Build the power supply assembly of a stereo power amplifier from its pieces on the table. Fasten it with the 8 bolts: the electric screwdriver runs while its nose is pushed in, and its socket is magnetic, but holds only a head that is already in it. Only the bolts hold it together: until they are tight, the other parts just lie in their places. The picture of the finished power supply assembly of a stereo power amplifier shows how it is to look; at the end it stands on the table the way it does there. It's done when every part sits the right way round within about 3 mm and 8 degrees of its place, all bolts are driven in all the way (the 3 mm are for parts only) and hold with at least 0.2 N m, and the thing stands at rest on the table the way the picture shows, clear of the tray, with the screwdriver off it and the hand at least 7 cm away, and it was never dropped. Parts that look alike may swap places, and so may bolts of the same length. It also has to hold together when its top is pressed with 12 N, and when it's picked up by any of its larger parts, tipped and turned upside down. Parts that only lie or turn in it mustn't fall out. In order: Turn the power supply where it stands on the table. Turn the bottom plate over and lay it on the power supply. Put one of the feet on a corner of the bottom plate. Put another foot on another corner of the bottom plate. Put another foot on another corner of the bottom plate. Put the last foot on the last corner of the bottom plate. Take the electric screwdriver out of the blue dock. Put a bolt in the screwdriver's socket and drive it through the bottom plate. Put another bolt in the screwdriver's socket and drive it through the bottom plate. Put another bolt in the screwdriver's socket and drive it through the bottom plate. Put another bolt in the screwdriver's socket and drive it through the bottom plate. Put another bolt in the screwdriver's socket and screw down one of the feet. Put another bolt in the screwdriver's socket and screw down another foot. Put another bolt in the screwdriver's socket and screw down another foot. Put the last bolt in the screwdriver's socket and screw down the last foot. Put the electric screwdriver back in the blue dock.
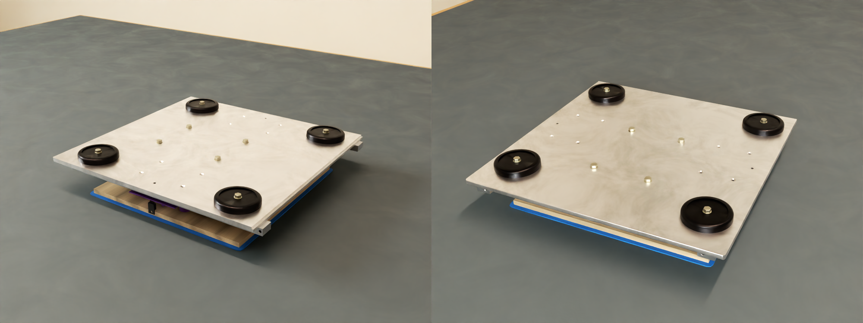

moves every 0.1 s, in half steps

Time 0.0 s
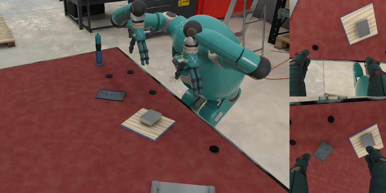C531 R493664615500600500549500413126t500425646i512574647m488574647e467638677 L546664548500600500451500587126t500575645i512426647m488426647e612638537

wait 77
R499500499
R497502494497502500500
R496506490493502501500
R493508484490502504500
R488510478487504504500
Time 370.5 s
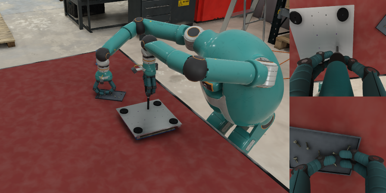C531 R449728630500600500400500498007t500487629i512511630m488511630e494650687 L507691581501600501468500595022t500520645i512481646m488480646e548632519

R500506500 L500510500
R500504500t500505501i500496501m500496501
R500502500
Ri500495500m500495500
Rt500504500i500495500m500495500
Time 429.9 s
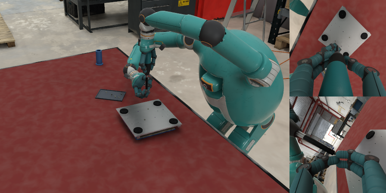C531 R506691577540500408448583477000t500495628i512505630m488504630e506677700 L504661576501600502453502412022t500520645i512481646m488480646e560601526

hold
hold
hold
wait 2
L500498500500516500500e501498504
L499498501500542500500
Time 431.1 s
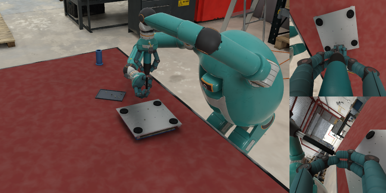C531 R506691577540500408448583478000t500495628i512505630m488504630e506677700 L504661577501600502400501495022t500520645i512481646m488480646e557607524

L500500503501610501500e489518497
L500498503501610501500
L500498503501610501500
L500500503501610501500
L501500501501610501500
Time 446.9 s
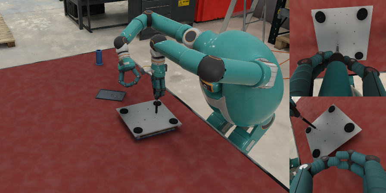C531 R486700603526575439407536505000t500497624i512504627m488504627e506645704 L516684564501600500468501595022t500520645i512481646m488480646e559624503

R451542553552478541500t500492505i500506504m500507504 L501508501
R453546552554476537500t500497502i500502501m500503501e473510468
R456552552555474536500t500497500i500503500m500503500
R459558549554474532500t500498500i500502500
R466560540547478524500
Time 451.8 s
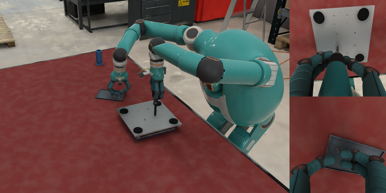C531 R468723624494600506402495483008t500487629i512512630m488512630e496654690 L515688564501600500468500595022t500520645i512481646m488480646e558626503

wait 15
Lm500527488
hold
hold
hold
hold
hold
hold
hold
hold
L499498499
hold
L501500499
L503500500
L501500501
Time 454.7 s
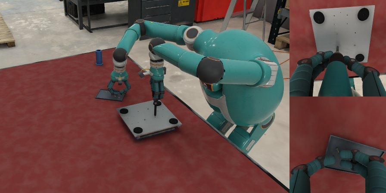C531 R468723624494600506402495483008t500487629i512512630m488512630e496654690 L515688564501600500468500595022t500520645i512481646m488480646e558626503

hold
L500500503
hold
L499498501
L499498499
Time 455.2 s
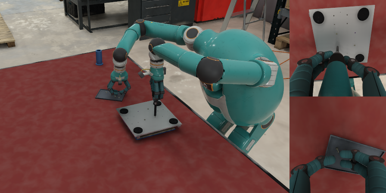C531 R468723624494600506402495483008t500487629i512512630m488512630e496654690 L515688564501600500468501595022t500520645i512481646m488480646e558626503

hold
hold
L500500500
hold
L501502499
L501502499
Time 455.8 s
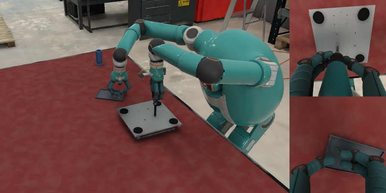C531 R468723624494600506402495483008t500487629i512512630m488512630e496654690 L515689564501600500468501595022t500520645i512481646m488480646e558626503

L500504500
L500504500
L500502500
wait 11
Lt500467483
hold
hold
hold
hold
hold
hold
hold
hold
L500504500
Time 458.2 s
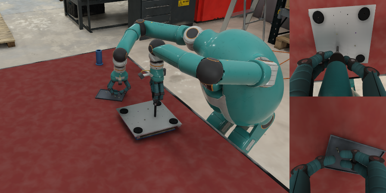C531 R468723624494600506402495483008t500487629i512512630m488512630e496654690 L515689564501600500468500595022t500520645i512481646m488480646e558626503

L500508500
L500510500
L500510500
hold
hold
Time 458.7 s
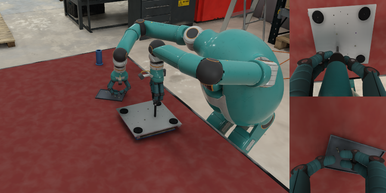C531 R468723624494600506402495483008t500487629i512512630m488512630e496654690 L515690564501600500468500595022t500520645i512482646m488480646e557627503

hold
hold
Le494518500
L500508500
R497510500
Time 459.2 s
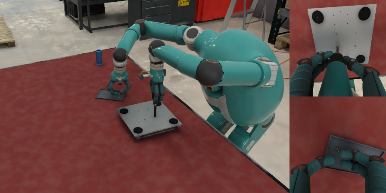C531 R468723624494600506402495483008t500487629i512512630m488512630e496654690 L515690564501600500468500595022t500520645i512482646m488480646e557628503

R494520500
R494522500
R497516500 L500508500
R500512500
R500510500
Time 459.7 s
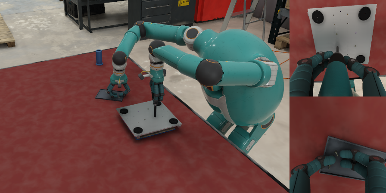C531 R467728624494600506402495483008t500487629i512512630m488512630e496656690 L515690564501600500468501595022t500520645i512482646m488480646e557628503

hold
Rt500503500i500497500m500497500 L500508500i500523490
Rt500505500i500495500m500495500
L500508500
R499504499t500504501i500495500m500495500
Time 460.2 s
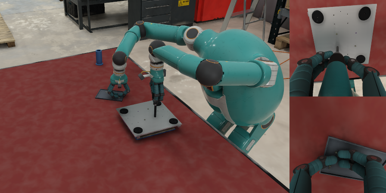C531 R468728624495600506402496483000t500491629i512508630m488508630e496656690 L515691564500600500468501595022t500520645i512481646m488480646e557628503

Rt500503501i500496500m500496500 L500508500
Rt500504500
Rt500501500i500499500m500499500 L500508500
Rt500503498i500498499m500498499e503520503
Rt500504497i500496498m500496498 L500508500
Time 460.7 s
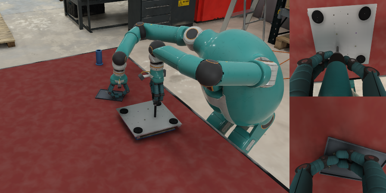C531 R467728624495600506402496483000t500493629i512505630m488505630e496658690 L515691564500600500468501595022t500520645i512481646m488480646e557628503

R500500500t500507496i500494497m500494497
R500494500t500504498i500496498m500496498
R499486501t500501500i500499500m500499500
R499482501t500502499i500498499m500499499
R499488499m500498499 L501508499
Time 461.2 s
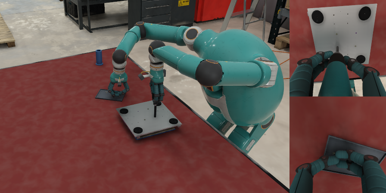C531 R467725624494600506402495483000t500495629i512504630m488503630e496658690 L515691564500600500468501595022t500520645i512481646m488480646e557628503

R499496499t500503498i500497498
Rt500504498 L500508500
Ri500496498m500497498 L499508501499500499500
Rt500504497m500496498
hold
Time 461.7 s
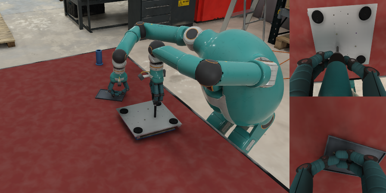C531 R467725624494600506402495483000t500495629i512503630m488502630e496657690 L515691564501600499468501595022t500520645i512482646m488480646e557628503

R500500500t500505497
Ri500495498
hold
L500508500
Rt500504497i500496498m500497498
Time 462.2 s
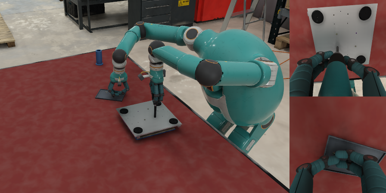C531 R467725624494600506402495483000t500495629i512503630m488502630e496657690 L514691564501600499468501595022t500520645i512482646m488480646e557628503

hold
hold
L500508500
hold
L500508500
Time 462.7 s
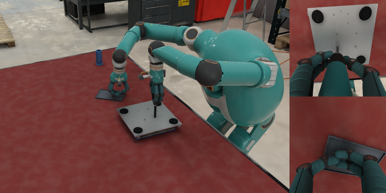C531 R467725624494600506402495483000t500495629i512503630m488502630e496657690 L514691564501600499467501595022t500520645i512481646m488480646e557628503

hold
hold
hold
hold
Lm500527487
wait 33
R500498500
R503492497496502498500 L501502499
R507482493492504497500 L501494499
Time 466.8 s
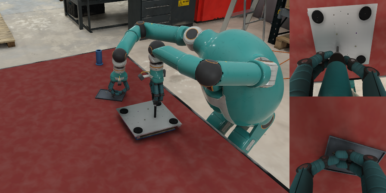C531 R468724624495600504401496484000t500495629i512503630m488502630e496657691 L515691564501600499468501595022t500520645i512482646m488480646e557628503

R516468482482508492500 L500478500500502500500
R527454470469514485500 L500462500500504500500
R535444462460520477500 L500442503500508500500
R545442455453522473500 L498436507500514500500
R548442449450522470500 L497434508500518500500
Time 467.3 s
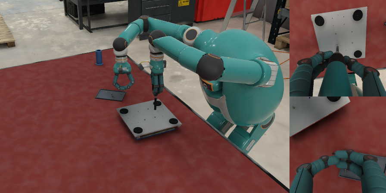C531 R478710613511595470401511499000t500495629i512503630m488502630e501651698 L514678565501600499476501597022t500520645i512481646m488480646e558623504

R549446447449524466500 L495436510500520500500
R550450442448522461500 L495436510500522500500
R550456440446520457500i500497498 L494434508501524499500
R550464440448520453500 L494436508501530499500
R550472440449518452500 L494440511500534500500
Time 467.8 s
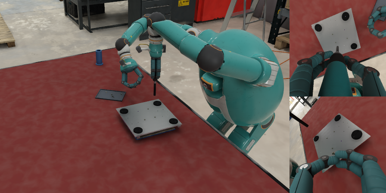C531 R492696595531561427413550504000t500495629i512503630m488502630e506651705 L513661567501600500500500600022t500520645i512481646m488480646e558617509

R550480437451514450500 L490446515500538500500
R549484438451510450500e503590494 L488458519500540500500
R546490444455508452500 L485476522500532500500
R543494449461506455500 L484494523500520500500
R535498462467504465500 L485506525
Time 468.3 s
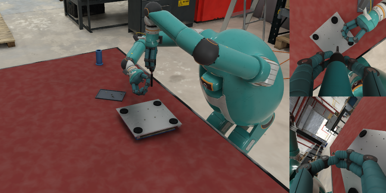C531 R504692581540513409440579485000t500495628i512503630m488502630e508675702 L510654572501600500527500596022t500520645i512481646m488480646e555614517

R524500475478502477500 L486508524
R513500488489500488500 L491506519
R506500495 L494504511
L497502506
hold
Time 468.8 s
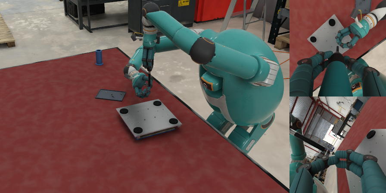C531 R507691577540499408449583477000t500495628i512503630m488502630e511685700 L507656577501600500528500596022t500520645i512482646m488480646e553615521

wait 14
Lt500467482
hold
hold
hold
hold
hold
hold
hold
hold
hold
hold
hold
hold
L494506503
L488514505
L488518505
L494516503
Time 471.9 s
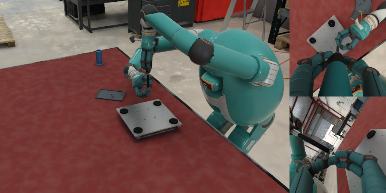C531 R507691577540500408449583477000t500495628i512503630m488502630e511685700 L505658577501600500528500596022t500520645i512482646m488480646e552617522

L497510500
L500504500501496501500
L500500500500474500500
L501498499500446500500
L500498500500420500500
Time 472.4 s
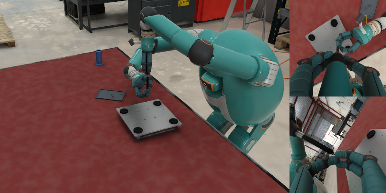C531 R507691577540500408449583477000t500495628i512503630m488502630e511685700 L505660577501600500507500600022t500520645i512482646m488480646e552617522

L499500499500400500500
L499500499499392499500e510478505
L500498500497390500500
L500498500497390500500
L502498496500392500500
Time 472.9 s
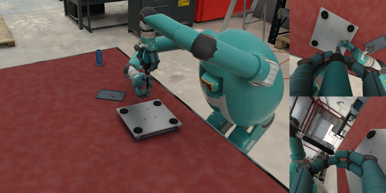C531 R507691577540500408449583477000t500495628i512503630m488502630e510686700 L505660577501600500420501560022t500520645i512482646m488480646e554612523

L502498496500390500500
L501498499499390499500
L501498499499390499500e512474508
L503498500499392501500
L504498499499394501500
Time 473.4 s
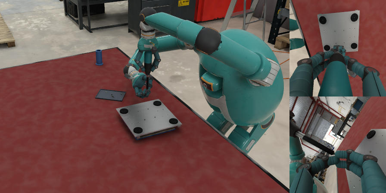C531 R507691577540500408449583477000t500495628i512503630m488502630e510685700 L505660577501600501408501461022t500520645i512482646m488480646e557606523

R500500500 L503500500499400499500
L499500499500418497500
L500500500500440500500
L500498500500468500500
L501496501500490500500
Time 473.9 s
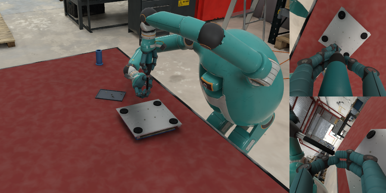C531 R507691577540499408449583477000t500495628i512503630m488502630e510685700 L505661576501600501452501412022t500520645i512482646m488480646e559602525

L501496501
L501494501500500500500
hold
Ri500497498
hold
L500496500
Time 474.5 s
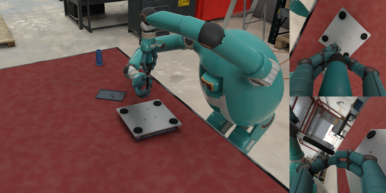C531 R507691577540500408449583477000t500495628i512502630m488502630e510685700 L505660577501600501453501412022t500520645i512482646m488480646e559602525

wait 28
Rt500503498i500498499m500498499
Rt500499500i500503500m500503500
Rt500494501i500508501m500508501
Rt500492501i500509501m500509501
Rt500492501i500508501
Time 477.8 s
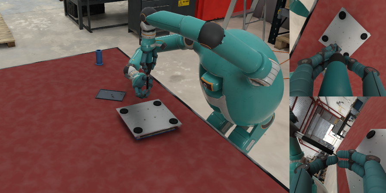C531 R507691577540500408449583477000t500490629i512508631m488508630e510685700 L505660577501600501452501412022t500520645i512482646m488480646e559602525

Rt500496500i500504500
hold
hold
R500500500 L500494500
L501488499
R498502504 L500482500500508500500
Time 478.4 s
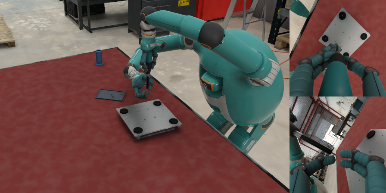C531 R507691577540500408449583477008t500487629i512512631m488512631e510686700 L505660577501600501452501412022t500520645i512482646m488480646e559602525

R495504510501500499500 L497476500500524500500
R487506521510500493500 L494480500500546500500
R476508533522502482500 L490492501500570500500e491512503
R463508543541506467500 L486506500500588500500
R452506548558510454500 L486516500501596501500
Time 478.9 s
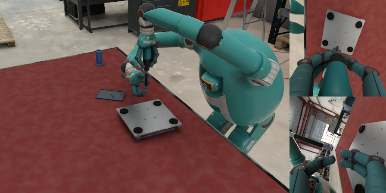C531 R501693584539510408461592494008t500487629i512512631m488512631e510675704 L503656577502600501415502448022t500520645i512482646m488480646e557604526

R445504549570516446500t500501500i500499500m500499500 L486524497501598501500
R443506550573522443500 L486528497500600500500
R443508550573530443500t500505500i500495500m500495500 L485534498500598500500
R445510549573538446500i500495500m500495500 L484540501500600500500e485534498
R445514549573546449500t500504500i500495500m500495500 L486546497501600501500
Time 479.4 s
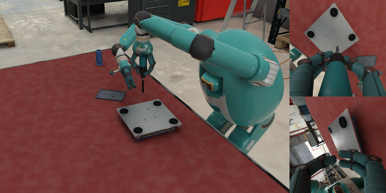C531 R486696598534550420518580557001t500490629i512509631m488508631e507648705 L499666576502600500408502538022t500520645i512482646m488480646e552614525

R445518549571552453500t500504501i500495500m500496500 L487550495501600501500
R445520549567558457500t500498501i500503500m500503500 L487554495500592500500
R446524548565562461500t500497500 L487556498500580500500
R447526549563568468500 L490550501500558500500
R447528549562574472500 L497542503499532501500
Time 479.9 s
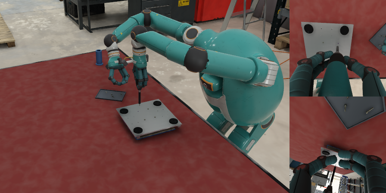C531 R472703611524579443571526566002t500490630i512509631m488509631e504643701 L496679575501600500458501591022t500520645i512482646m488480646e548626523

R446534548559578478500t500498500i500502500m500502500 L501530501499514501500
R447540546556580486500 L500518500
R449544545553582492500 L500508500
R449546545550584497500i500501500 L500502500
R456546538542576504500 L500500500500500500500
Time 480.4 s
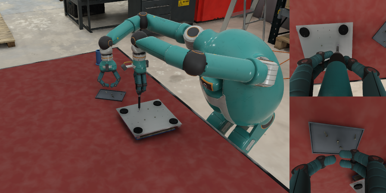C531 R455715627507598484599492492006t500488630i512511631m488511631e498645694 L496686576501600499468501595022t500520645i512482646m488480646e548628523

R465542530531560507500e483508473 L500498500
R478534520520538506500t500499500m500501500
R490524510511518503500
R498516504503506500500
R499506501500502500500
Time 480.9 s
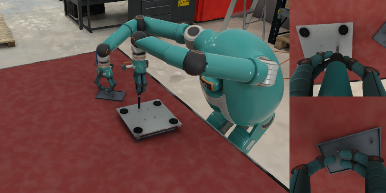C531 R450723632500600500592499461007t500487630i512512631m488512631e495648689 L496686576501600499468501595022t500520645i512482646m488480646e548628523

R500500500
hold
hold
hold
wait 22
L496500501
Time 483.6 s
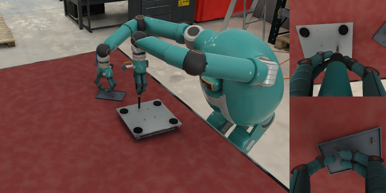C531 R449723632500600500592499460008t500487630i512512631m488512631e495648689 L496686576501600499468501595022t500520645i512482646m488480646e548628523

L493502501
L494504500
L499506499
L500506500
L500504500
